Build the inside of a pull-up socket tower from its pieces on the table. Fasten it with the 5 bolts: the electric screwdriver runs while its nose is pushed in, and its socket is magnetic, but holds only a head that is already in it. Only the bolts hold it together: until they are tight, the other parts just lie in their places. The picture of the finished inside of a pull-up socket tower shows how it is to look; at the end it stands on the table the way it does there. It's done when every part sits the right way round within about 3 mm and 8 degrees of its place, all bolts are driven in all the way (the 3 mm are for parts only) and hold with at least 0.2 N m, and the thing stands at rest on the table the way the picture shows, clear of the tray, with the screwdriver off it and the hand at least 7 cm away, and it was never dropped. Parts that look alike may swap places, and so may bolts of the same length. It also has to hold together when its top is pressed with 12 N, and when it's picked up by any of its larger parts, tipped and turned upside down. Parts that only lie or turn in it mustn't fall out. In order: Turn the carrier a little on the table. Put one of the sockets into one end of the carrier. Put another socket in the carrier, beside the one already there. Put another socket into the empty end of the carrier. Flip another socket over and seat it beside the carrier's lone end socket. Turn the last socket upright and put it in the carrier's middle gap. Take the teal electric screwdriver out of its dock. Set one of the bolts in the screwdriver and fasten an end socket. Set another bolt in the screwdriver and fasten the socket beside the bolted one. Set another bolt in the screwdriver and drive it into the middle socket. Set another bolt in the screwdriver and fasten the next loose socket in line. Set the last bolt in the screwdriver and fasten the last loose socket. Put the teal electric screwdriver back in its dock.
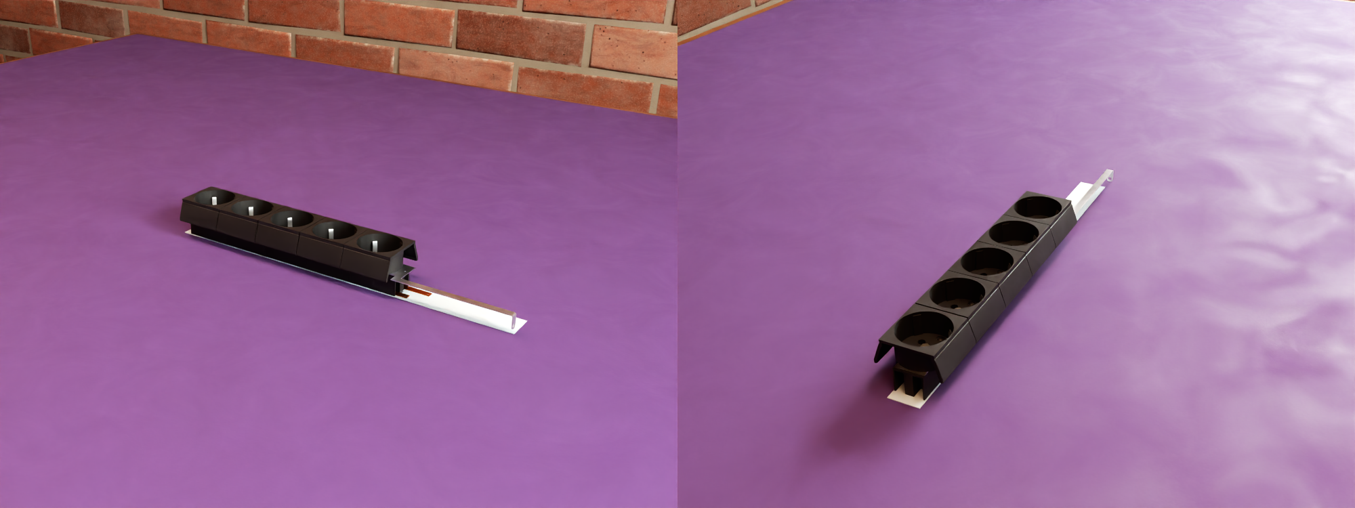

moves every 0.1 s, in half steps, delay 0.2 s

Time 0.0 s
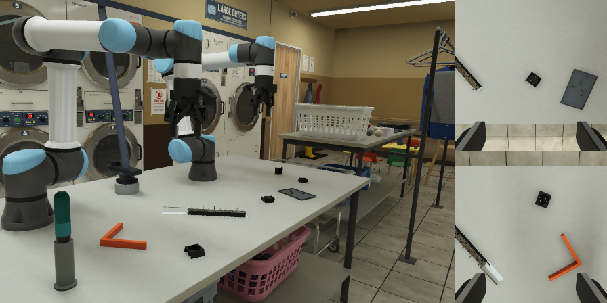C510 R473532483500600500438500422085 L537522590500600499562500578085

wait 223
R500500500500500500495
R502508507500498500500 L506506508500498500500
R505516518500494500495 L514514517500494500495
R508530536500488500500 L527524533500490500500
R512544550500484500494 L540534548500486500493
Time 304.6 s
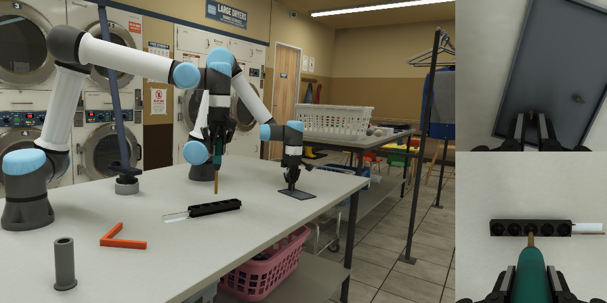C510 R494552546499600501416500445032 L579605624501600499438500422012

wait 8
L500502500
L500504500500500500494
L500504500500500500494
L500504500500500500494
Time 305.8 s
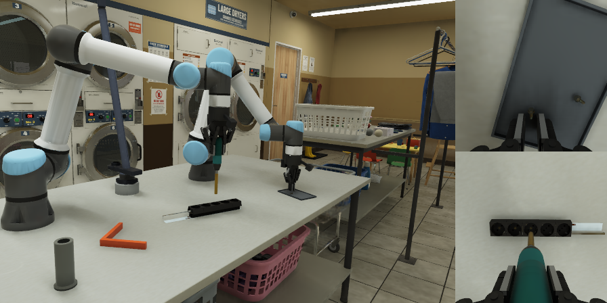C510 R494552546499600501416500445032 L579605624501600499438500422012

L500498500
L500500500
L500508500
hold
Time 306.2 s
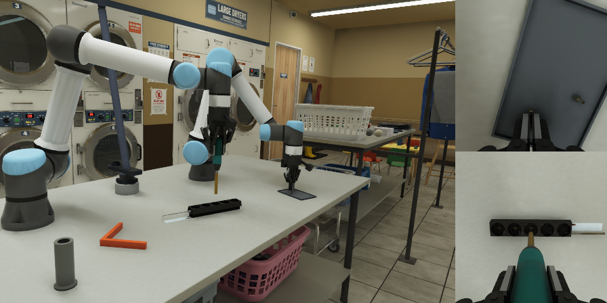C510 R494552546499600501416500445032 L579605624501600499438500422002

L500506500
L500504500
L500502500
hold
hold
L500504500
hold
hold
L500502500
hold
hold
L500504500
hold
hold
L500502500
hold
hold
hold
L500504500
hold
hold
L500502500
hold
hold
hold
L500504500
hold
L500502500
hold
hold
hold
L500504500
hold
hold
L500502500
hold
hold
hold
hold
L500504500
hold
hold
L500502500
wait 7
L500502500500500500506
hold
hold
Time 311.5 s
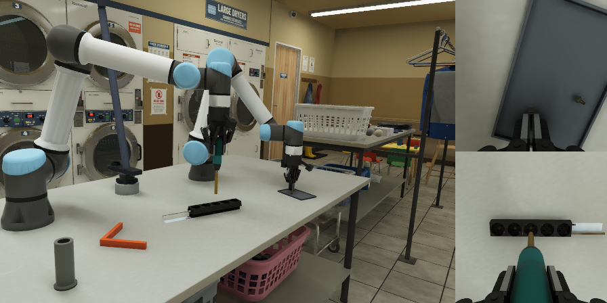C510 R494552546499600501416500445032 L579606624501600499438500422002

hold
L500504500500500500494
L500502500500500500494
L500502500500500500494
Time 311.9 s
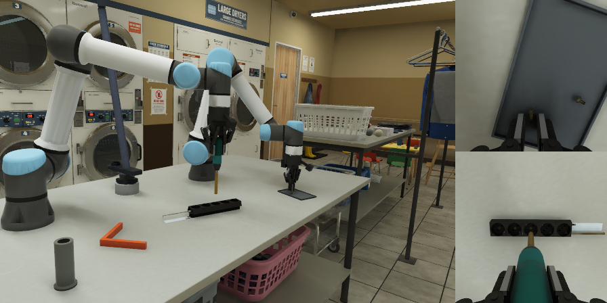C510 R494552546499600501416500445032 L579606624501600500438500422012

L500498500
L500500500
L500508500
hold
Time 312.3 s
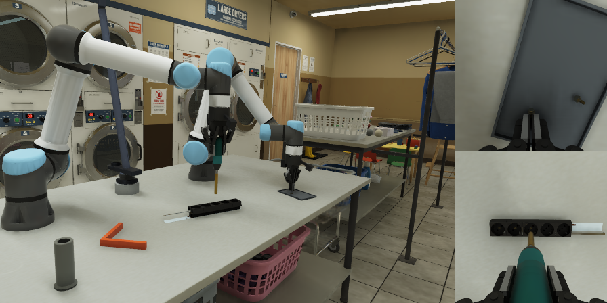C510 R494552546499600501416500445032 L579605624501600500438500422002

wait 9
L500504500
L500496500
L498482499
L496462499498504499500
L490452493497512503500
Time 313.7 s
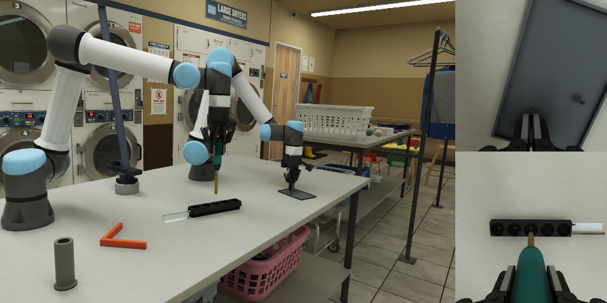C510 R494552546499600501416500445032 L579605624501600500438500422002

L473454477491526510500
L455464461485544514500
L437480447478560518500
L423492439471572520500
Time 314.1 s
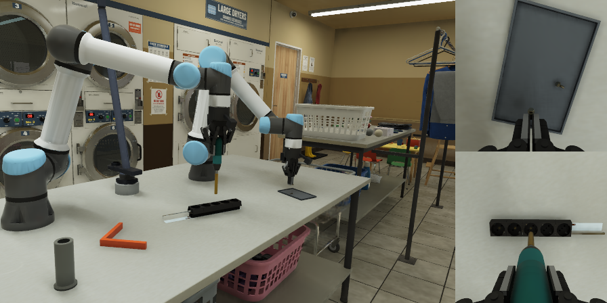C510 R494552546499600501416500445032 L576597622498600496430496428002

L418498433464576521500
R499498502501498498500 L416498433461576517500
R501496504502492494500 L414500432459574517500
R503494511505482491500 L416500433456570514500
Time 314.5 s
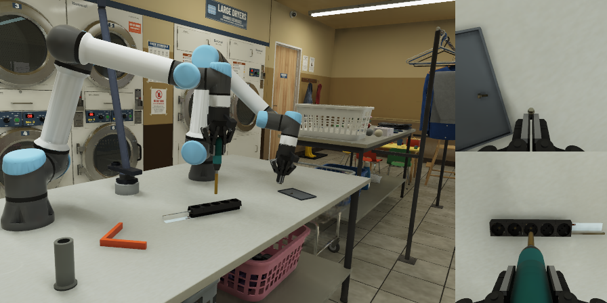C510 R494552546499600501416500445032 L561594609480596483406476474002

R504490522507470483500 L417498431452566513500
R508486530510458476500 L417498431448564511500
R508484534509450469500 L417498431447558509500
R508486536508446467500 L419500431445554508500
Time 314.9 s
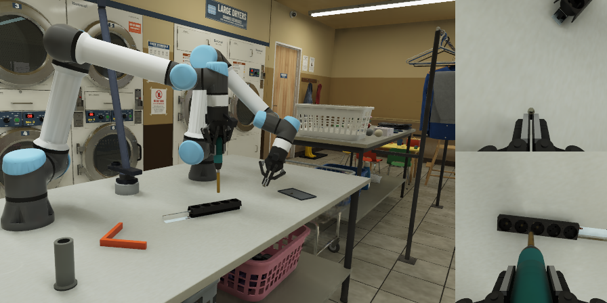C510 R495551548506600504425508434032 L543594594459586470411469534002

R508484536504448466500 L424498439448546505500
R509488532502450465500 L434498449453538504500
R508496528502460471500 L452500465466526502500
R508504521502470480500 L471500479478516504500
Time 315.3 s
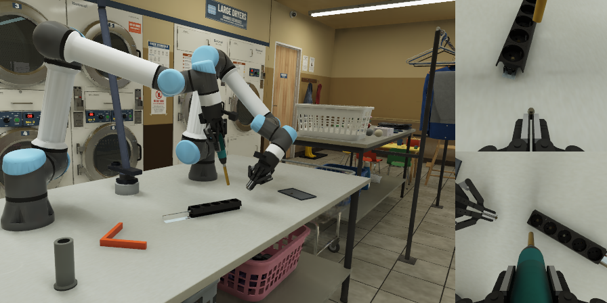C510 R497548556525596516459525412032 L526593580441571461435487575002

R509508513500484487500 L488500490
R506508506499494496500
R503504503
L498500499
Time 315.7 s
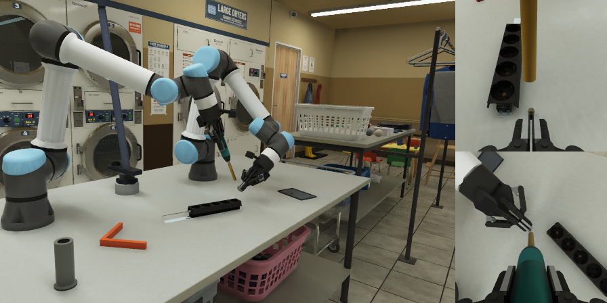C510 R498549561536590523485530406032 L519593574435563458446500584002

hold
L500500500
hold
hold
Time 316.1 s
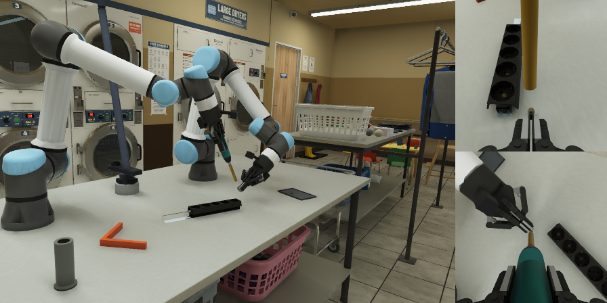C510 R499550561536590523485530406032 L519593574435563458446500584002

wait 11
R500500500
R503516503
R508532507
R510532507
R507520504
R501508502 L500498500
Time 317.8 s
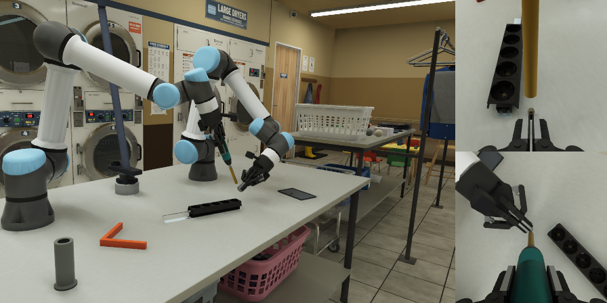C510 R500553562536590523485530406032 L519593574435563458446500584002

R500506500
R502502501 L500500500498500499500
R504500501 L500500500
R501500502
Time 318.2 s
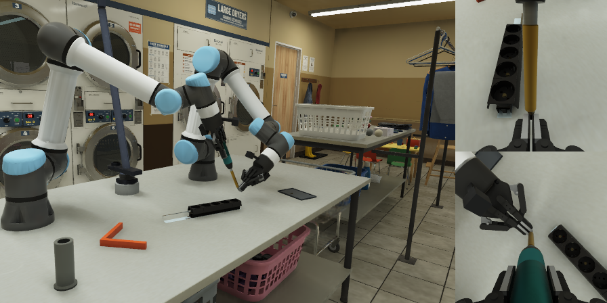C510 R501556562536590523485530406032 L519593574435563458446500584002

R499502504
R499502502
R501502498
hold
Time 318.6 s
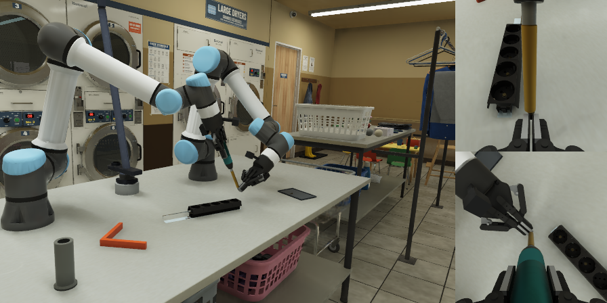C510 R501556563536590523485530406032 L519593574435563457446501584002

R502502501
R501502502500500500500
hold
hold
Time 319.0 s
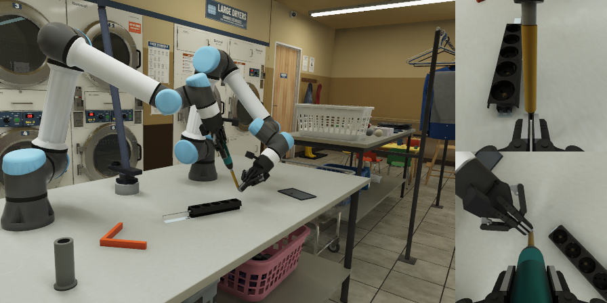C510 R501556563536590523485530406032 L519593574435563457446501584002

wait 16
R501498502
hold
R499500502
R498500499
R501500498
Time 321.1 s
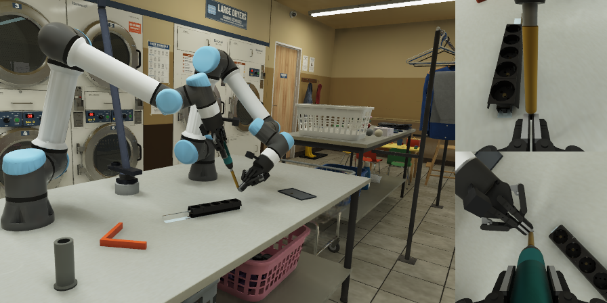C510 R501556563536590523485530406032 L519593574435563457446501584002

R502498499
R501500502
hold
hold
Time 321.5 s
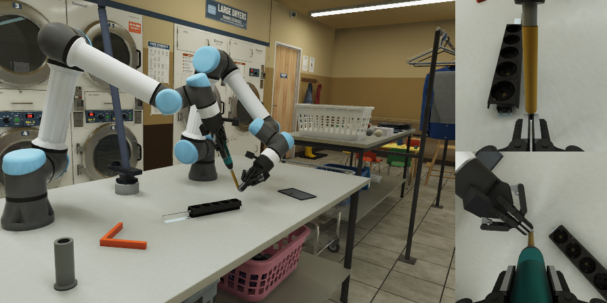C510 R501556563536590524485530406032 L519593574435563457446501584002

R500500500
hold
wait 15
R500500500506510502500
R500500500516536509500
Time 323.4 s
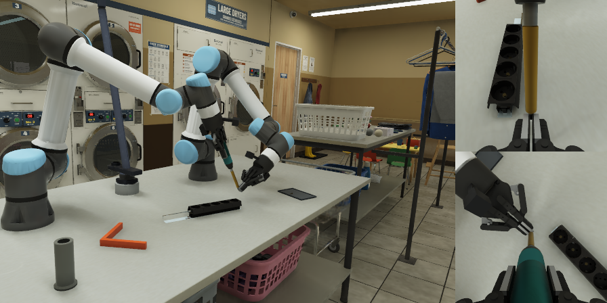C510 R501556563536590523485530406032 L519593574435563457446501584002

R502500501525558514500
R502500501528570517500
R502500501530574518500
R500500500532574518500
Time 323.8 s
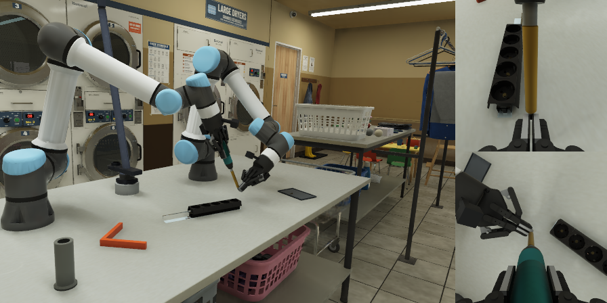C510 R501556563536590523461537416032 L519593574435563457446501584002

R500500500530574518500
R500500500530574518500
R500498500530572518500
R500498500528568517500
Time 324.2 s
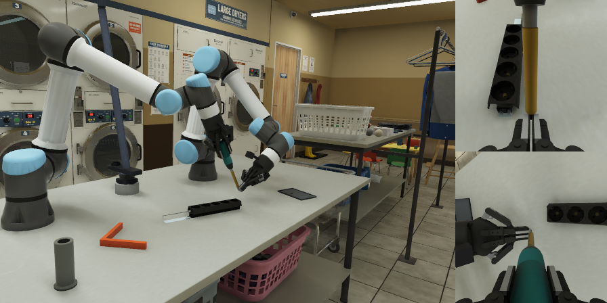C510 R501556563536590523419543460032 L519593574435563457446501584001

R500498500523554513500
R500498500513528506500
hold
hold
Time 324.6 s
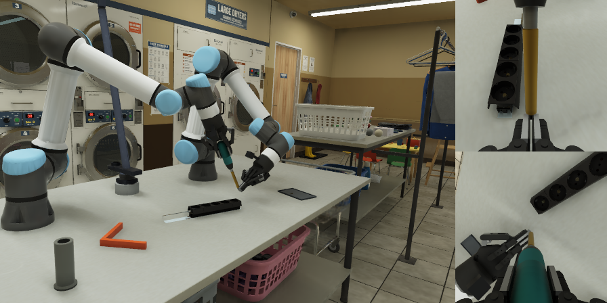C510 R501557563536590524407534512032 L519593574435563457446501584001

R500498500501500498500
hold
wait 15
L498502499500500500524
hold
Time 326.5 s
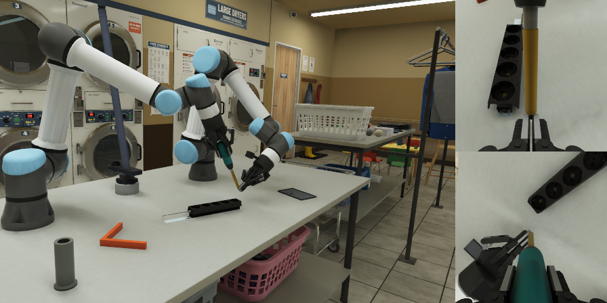C510 R501557563536590524407533516032 L519593574435563457446501584002

L500500500
hold
R500496500 L499500498501500498507
R498494499 L492500491
